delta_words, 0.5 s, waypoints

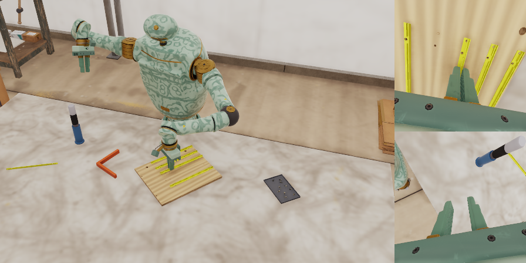R -572 966 1751, 2 91 -42, -46 -37 -81, 26. L -119 1208 1291, 0 100 0, -55 0 84, 3. Base. Camera 1240, 0 61 79, 100 0 0

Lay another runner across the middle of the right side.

R right 0 tipaway 0 L down 6 away 1 tipaway 0 B500500500
